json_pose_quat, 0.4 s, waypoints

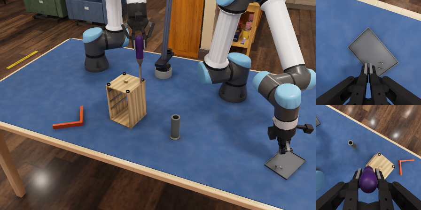R 417 50 381, 30 17 -94, 50 -87 0, 31. L 475 668 76, -18 18 -97, 93 35 -11, 2. Camera 1363 506 845, -75 -30 -59, -37 93 0
{"right": {"position": [0.417, 0.050, 0.381], "rotation": [0.046, -0.952, -0.253, -0.169], "gripper": 0.031}, "left": {"position": [0.475, 0.668, 0.076], "rotation": [0.123, -0.570, -0.812, -0.022], "gripper": 0.002}}

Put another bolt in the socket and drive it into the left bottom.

{"right": {"position": [0.416, 0.050, 0.379], "gripper": 0.022}, "left": {"position": [0.479, 0.572, 0.104], "rotation": [0.133, -0.650, -0.745, 0.075], "gripper": 0.000}}
